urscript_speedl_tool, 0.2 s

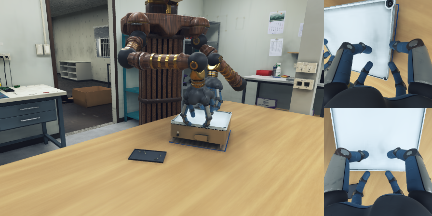R 180 309 999, 12 95 29, 43 21 -88, 79, tips 0 -50 179, 49 0 179, 0 49 178, -52 0 179. L 271 310 1221, -12 95 -30, -38 23 90, 75, tips 0 57 180, 37 0 175, 0 -37 176, -52 11 178. Base. Camera 1198, 0 25 97, 100 -1 0

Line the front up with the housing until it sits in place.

speedl(in_tool([-0.004, 0.004, 0.014, 0.00, 0.00, 0.00]), a=5) # right
rq_move(152) # right
set_thumb([0.000, 0.000, 0.000]) # right
set_index([0.000, 0.000, 0.000]) # right
set_middle([-0.006, 0.005, 0.000]) # right
set_ring([0.000, 0.000, 0.000]) # right
speedl(in_tool([-0.001, 0.007, 0.015, 0.02, -0.01, -0.02]), a=5) # left
rq_move(181) # left
set_thumb([0.000, 0.000, 0.000]) # left
set_index([0.000, 0.000, 0.000]) # left
set_middle([0.000, 0.000, 0.000]) # left
set_ring([0.000, 0.000, 0.000]) # left
set_base([0.000, 0.000, 0.00])
